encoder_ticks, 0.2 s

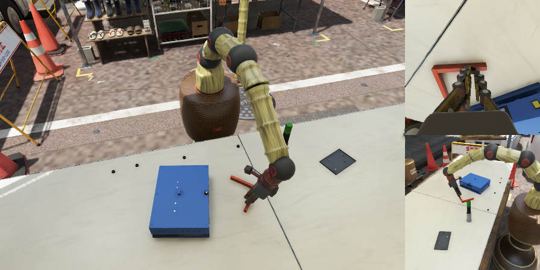R joints -4 47 26 51 -13 69 -36, 728 -5 49, -21 -23 -95, 72 -69 1, 6. Torso joints 174. Base. Camera 1221 -277 961, -70 13 -70, 22 98 -4
1998,2588,2344,2632,1901,2834,1640,6,174,0,0,2048

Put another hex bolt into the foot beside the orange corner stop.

1997,2589,2344,2631,1901,2834,1641,4,174,0,0,2048
